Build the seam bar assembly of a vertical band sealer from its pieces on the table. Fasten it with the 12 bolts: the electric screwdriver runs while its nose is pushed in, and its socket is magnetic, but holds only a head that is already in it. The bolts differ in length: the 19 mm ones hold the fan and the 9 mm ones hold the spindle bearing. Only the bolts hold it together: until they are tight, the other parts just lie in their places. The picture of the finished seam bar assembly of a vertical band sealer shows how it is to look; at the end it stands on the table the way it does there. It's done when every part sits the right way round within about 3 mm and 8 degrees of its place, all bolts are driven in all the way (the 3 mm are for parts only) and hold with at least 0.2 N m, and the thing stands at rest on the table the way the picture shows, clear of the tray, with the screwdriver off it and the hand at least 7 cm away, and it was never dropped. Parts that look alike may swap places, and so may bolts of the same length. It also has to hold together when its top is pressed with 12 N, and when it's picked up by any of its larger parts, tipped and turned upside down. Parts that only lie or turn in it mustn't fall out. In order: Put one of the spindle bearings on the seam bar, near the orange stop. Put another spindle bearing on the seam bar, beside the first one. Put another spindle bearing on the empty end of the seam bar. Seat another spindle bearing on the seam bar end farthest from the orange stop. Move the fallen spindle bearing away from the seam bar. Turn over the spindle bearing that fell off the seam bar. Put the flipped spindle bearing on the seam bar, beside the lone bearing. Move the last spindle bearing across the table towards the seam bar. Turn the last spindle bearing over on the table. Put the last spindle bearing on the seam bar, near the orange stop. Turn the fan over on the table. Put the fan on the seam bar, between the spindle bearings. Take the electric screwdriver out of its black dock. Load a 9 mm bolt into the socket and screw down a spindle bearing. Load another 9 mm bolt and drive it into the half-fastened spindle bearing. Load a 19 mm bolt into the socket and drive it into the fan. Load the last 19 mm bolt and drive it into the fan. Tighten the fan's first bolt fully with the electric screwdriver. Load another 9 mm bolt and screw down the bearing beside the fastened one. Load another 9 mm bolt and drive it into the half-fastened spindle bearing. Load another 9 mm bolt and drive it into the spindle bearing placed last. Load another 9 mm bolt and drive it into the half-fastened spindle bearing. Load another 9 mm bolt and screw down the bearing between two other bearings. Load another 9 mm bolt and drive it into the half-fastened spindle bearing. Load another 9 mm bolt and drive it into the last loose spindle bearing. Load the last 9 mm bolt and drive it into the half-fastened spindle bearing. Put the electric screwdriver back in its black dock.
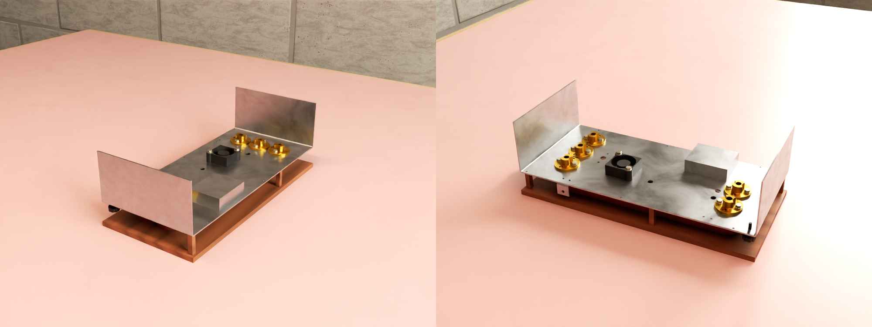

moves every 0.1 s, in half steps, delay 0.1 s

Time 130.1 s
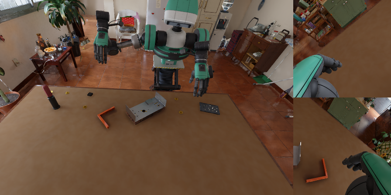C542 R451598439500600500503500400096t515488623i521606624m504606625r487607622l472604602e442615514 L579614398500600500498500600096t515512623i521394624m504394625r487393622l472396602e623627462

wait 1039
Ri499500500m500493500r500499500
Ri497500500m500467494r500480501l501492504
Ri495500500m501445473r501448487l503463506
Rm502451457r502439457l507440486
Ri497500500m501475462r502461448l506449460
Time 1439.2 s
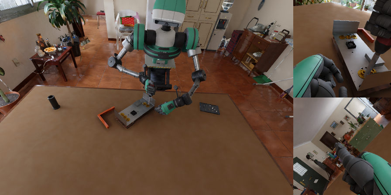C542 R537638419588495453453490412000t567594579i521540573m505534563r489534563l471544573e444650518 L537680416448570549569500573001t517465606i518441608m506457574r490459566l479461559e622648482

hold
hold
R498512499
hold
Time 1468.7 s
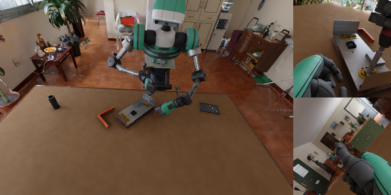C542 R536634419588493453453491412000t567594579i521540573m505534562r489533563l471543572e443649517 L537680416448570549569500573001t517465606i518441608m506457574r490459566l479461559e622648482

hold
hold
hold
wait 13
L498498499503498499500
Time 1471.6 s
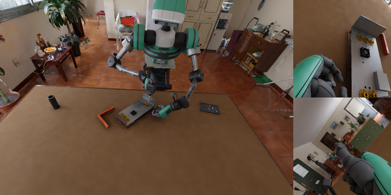C542 R536634419588493453453491412000t567594579i521540573m505534562r489533563l471543572e443649517 L531678410437549560547463580001t517465606i518441608m506457574r490459566l479461559e614644475

L502500501
hold
hold
hold
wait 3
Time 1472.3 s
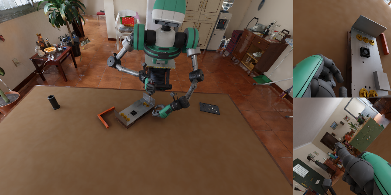C542 R536634419588493453453491412000t567594579i521540573m505534562r489533563l471543572e443649517 L531679410437549560548463580001t517465606i518441608m506457574r490459566l479461559e614644475

hold
hold
hold
hold
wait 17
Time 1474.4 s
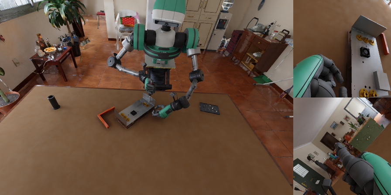C542 R536634419588493453453491412000t567594579i521540573m505534562r489533562l471543572e443649517 L531679410437549560548463580001t517465606i518441608m506457574r490459566l479461559e614644475

hold
hold
hold
hold
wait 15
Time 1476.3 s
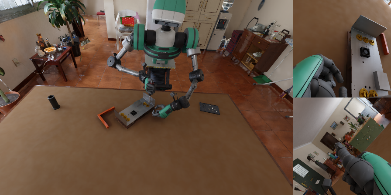C542 R536634419588493453453491412000t567594579i521540573m505534562r489533562l471543572e443649517 L531679410437549560548463580001t517465606i518441608m506457574r490459566l479461559e614644475

hold
Rr500501497
hold
hold
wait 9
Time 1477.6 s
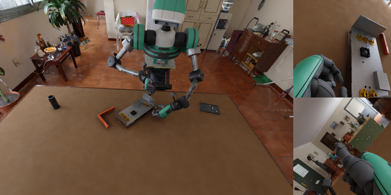C542 R536634419588493453453491412000t567594579i521540573m505534562r489533562l471543572e443649517 L531679410437549560548463580001t517465606i518441608m506457574r490459566l479461559e614644475

hold
hold
hold
hold
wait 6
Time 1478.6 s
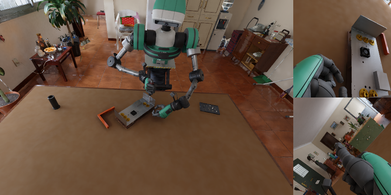C542 R536634419588493453453491412000t567594579i521540573m505534562r489533562l471543572e443649517 L531679410437549560548463580001t517465606i518441608m506457574r490459566l479461559e614644475

hold
hold
hold
hold
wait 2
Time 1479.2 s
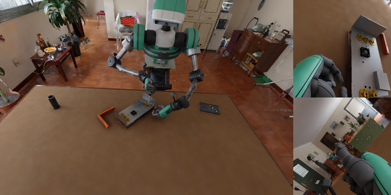C542 R536634419588493453453491412000t567594579i521540573m505534562r489533562l471543572e443649517 L531679410437549560548463580001t517465606i518441608m506457574r490459566l479461559e614644475

hold
hold
hold
hold
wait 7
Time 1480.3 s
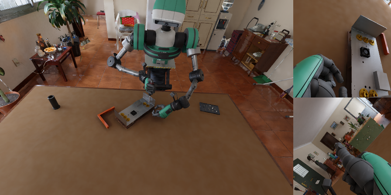C542 R536634419588493453453491412000t567594579i521540573m505534562r489533562l471543572e443649517 L531679410437549560548463580001t517465606i518441608m506457574r490459566l479461559e614644475

hold
hold
hold
hold
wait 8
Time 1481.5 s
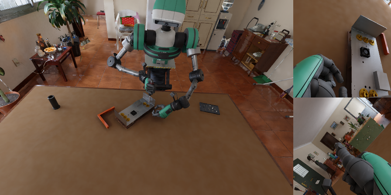C542 R536634419588493453453491412000t567594579i521540573m505534562r489533562l471543572e443649517 L531679410437549560548463580001t517465606i518441608m506457574r490459566l479461559e614644475

hold
hold
hold
hold
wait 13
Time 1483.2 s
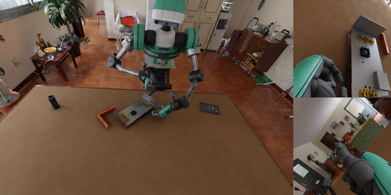C542 R536634419588493453453491412000t567594579i521540573m505534562r489533562l471543572e443649517 L531679410437549560548463580001t517465606i518441608m506457574r490459566l479461559e614644475

hold
hold
hold
hold
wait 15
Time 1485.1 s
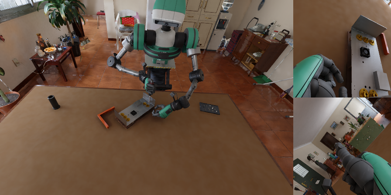C542 R536634419588493453453491412000t567594579i521540573m505534562r489533562l471543572e443649517 L531679410437549560548463580001t517465606i518441608m506457574r490459566l479461559e614644475

hold
hold
hold
hold
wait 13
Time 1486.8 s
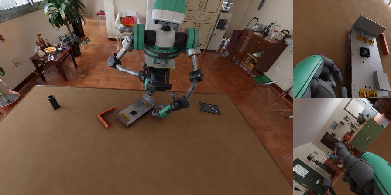C542 R536634419588493453453491412000t567594579i521540573m505534562r489533562l471543572e443649517 L531679410437549560548463580001t517465606i518441608m506457574r490459566l479461559e614644475

hold
hold
hold
hold
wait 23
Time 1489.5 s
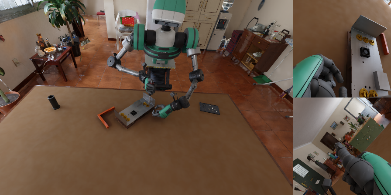C542 R536634419588493453453491412000t567594579i521540573m505534562r489533562l471543572e443649517 L531679410437549560548463580001t517465606i518441608m506457574r490459566l479461559e614644475

hold
hold
hold
hold
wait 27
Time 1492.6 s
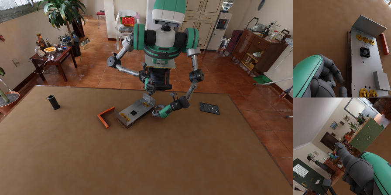C542 R536634419588493453453491412000t567594579i521540573m505534562r489533562l471543572e443649517 L531679410437549560548463580001t517465606i518441608m506457574r490459566l479461559e614644475

hold
hold
hold
hold
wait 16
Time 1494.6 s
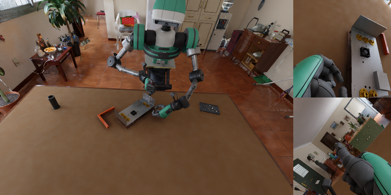C542 R536634419588493453453491412000t567594579i521540573m505534562r489533562l471543572e443649517 L531679410437549560548463580001t517465606i518441608m506457574r490459566l479461559e614644475

hold
hold
hold
hold
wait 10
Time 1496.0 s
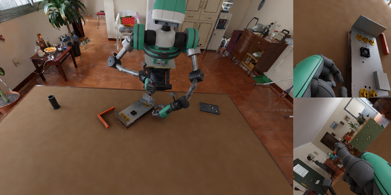C542 R536634419588493453453491412000t567594579i521540573m505534562r489533562l471543572e443649517 L531679410437549560548463580001t517465606i518441608m506457574r490459566l479461559e614644475

hold
hold
R498500499
R497500498
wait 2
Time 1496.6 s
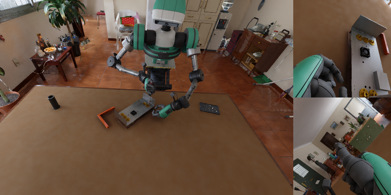C542 R536634418588493453453491412000t567594579i521540573m505534562r489533562l471543572e443649517 L531679410437549560548463580001t517465606i518441608m506457574r490459566l479461559e614644475

R499500502
hold
hold
hold
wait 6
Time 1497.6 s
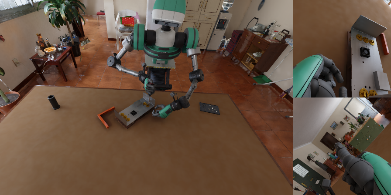C542 R536634418588493453453491412000t567594579i521540573m505534562r489533562l471543572e443649517 L531679410437549560548463580001t517465606i518441608m506457574r490459566l479461559e614644475

hold
hold
hold
hold
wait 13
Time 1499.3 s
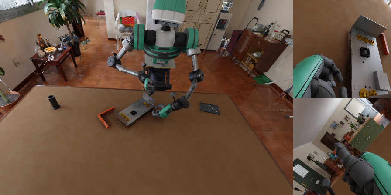C542 R536634418588493453453491412000t567594579i521540573m505534562r489533562l471543572e443649517 L531679410437549560548463580001t517465606i518441608m506457574r490459566l479461559e614644475

hold
hold
hold
hold
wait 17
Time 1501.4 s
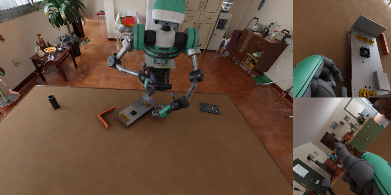C542 R536634418588493453453491412000t567594579i521540573m505534562r489533562l471543572e443649517 L531679410437549560548463580001t517465606i518441608m506457574r490459566l479461559e614644475

hold
hold
hold
hold
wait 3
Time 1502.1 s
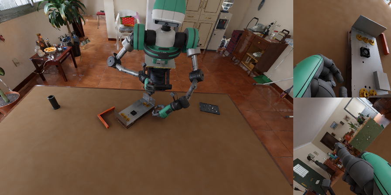C542 R536634418588493453453491412000t567594579i521540573m505534562r489533562l471543572e443649517 L531679410437549560548463580001t517465606i518441608m506457574r490459566l479461559e614644475

hold
hold
hold
hold
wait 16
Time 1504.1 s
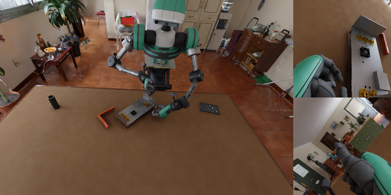C542 R536634418588493453453491412000t567594579i521540573m505534562r489533562l471543572e443649517 L531679410437549560548463580001t517465606i518441608m506457574r490459566l479461559e614644475

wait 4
R500502500
R501504498
R500506500
hold
R499504502
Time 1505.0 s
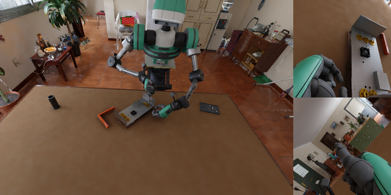C542 R536636418588493453453491412000t567594579i521540573m505534562r489533562l471543572e443650517 L531679410437549560548463580001t517465606i518441608m506457574r490459566l479461559e614644475

hold
R502504501
R502502501
R500504500
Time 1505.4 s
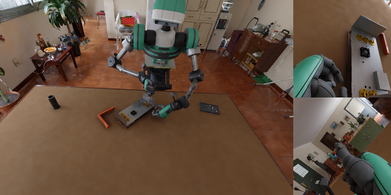C542 R536636418588493453453491412000t567594579i521540573m505534562r489533562l471543572e444650518 L531679410437549560548463580001t517465606i518441608m506457574r490459566l479461559e614644475

hold
R499502502r500501497l500500498
hold
R500502500
hold
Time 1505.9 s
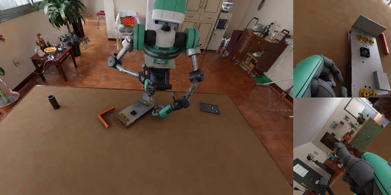C542 R536636418588493453453491412000t567594579i521540573m505534562r489533562l472543572e444650518 L531679410437549560548463580001t517465606i518441608m506457574r490459566l479461559e614644475

hold
hold
hold
hold
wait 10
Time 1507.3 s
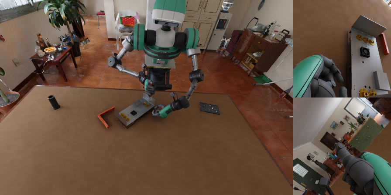C542 R536636418588493453453491412000t567594579i521540573m505534562r489533562l472543572e444650518 L531679410437549560548463580001t517465606i518441608m506457574r490459566l479461559e614644475

hold
hold
hold
hold
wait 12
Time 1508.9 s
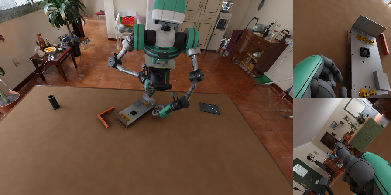C542 R536636418588493453453491412000t567594579i521540573m505534562r489533562l472543572e444650518 L531679410437549560548463580001t517465606i518441608m506457574r490459566l479461559e614644475

hold
R497500501
hold
R496500502
hold
R498498503
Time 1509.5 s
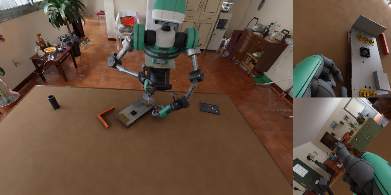C542 R536637418588493453453492412000t567594579i521540573m505534562r489533562l472543572e444650518 L531679410437549560548463580001t517465606i518441608m506457574r490459566l479461559e614644475

hold
R500498500
R503500499
hold
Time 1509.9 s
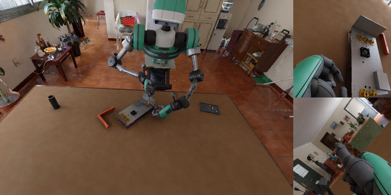C542 R536637419588492453453491412000t567594579i521540573m505534562r489533562l472543572e444650519 L531679410437549560548463580001t517465606i518441608m506457574r490459566l479461559e614644475

hold
R500500500
hold
hold
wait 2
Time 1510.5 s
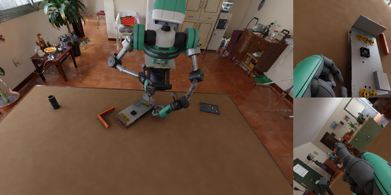C542 R536637418588493453453491412000t567594579i521540573m505534562r489533562l472543572e444650518 L531679410437549560548463580001t517465606i518441608m506457574r490459566l479461559e614644475

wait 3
R500500500
R502504501
R503506499r500501497
R506508499
R504510498
